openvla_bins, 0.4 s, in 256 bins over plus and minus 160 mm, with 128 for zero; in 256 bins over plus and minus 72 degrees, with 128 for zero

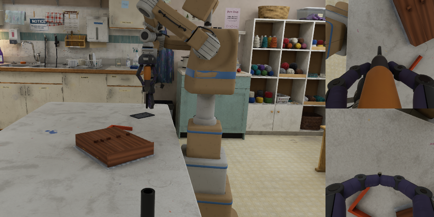R -69 1 1634, 4 97 25, 32 23 -92, 0, tips 0 -7 130, 0 6 130. L -81 -132 1481, -3 97 22, -96 4 -27, 23, tips 0 20 146, 0 -20 145. Base. Camera 506, 3 -97 -23

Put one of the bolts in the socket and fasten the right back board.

129 130 120 127 158 135 0 128 128 128 128 128 128 128 128 128 128 128 128 17 128 128 128 128 128 128 128 128 128
